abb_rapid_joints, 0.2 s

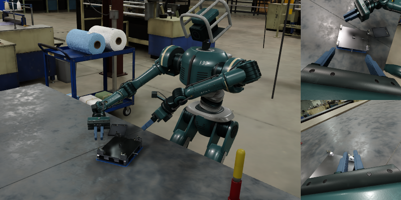R joints 43 32 -44 67 -75 37 -62, 653 -144 106, 58 73 -35, 78 -62 -2, 17. L joints -65 144 51 100 132 -26 -35, 519 60 208, 24 -63 -74, -94 -35 0, 90. Torso joints 371. Base. Camera 1496 991 816, -68 -65 -34, -70 72 3
T_ROB_R: MoveAbsJ [43.3,32.2,-43.6,67.5,-74.7,36.7,-61.6], vmax, fine, tool0;
T_ROB_R: g_MoveTo 16.7;
T_ROB_L: MoveAbsJ [-64.8,143.9,51.2,100.3,132.3,-26.0,-34.6], vmax, fine, tool0;
T_ROB_L: g_MoveTo 90.0;
Set_torso [371.5];
Set_base [0.0,0.0,0.0];

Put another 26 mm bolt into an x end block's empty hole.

T_ROB_R: MoveAbsJ [45.3,38.9,-47.9,75.6,-80.4,37.8,-54.7], vmax, fine, tool0;
T_ROB_R: g_MoveTo 19.7;
